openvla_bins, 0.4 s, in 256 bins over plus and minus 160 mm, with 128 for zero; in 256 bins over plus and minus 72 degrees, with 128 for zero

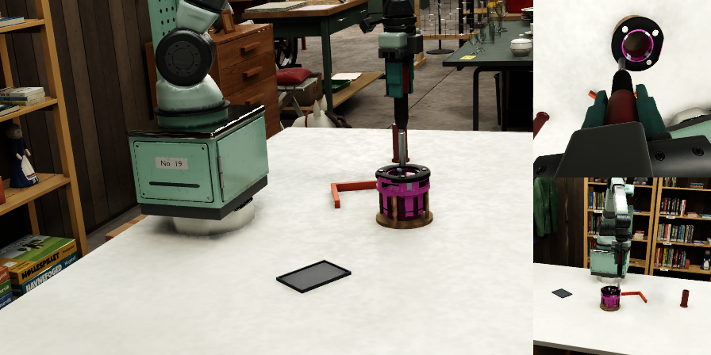R 281 -184 1667, 7 95 29, -61 27 -75, 34. Camera 603, -8 -95 -29

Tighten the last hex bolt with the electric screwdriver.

128 128 128 128 128 128 0
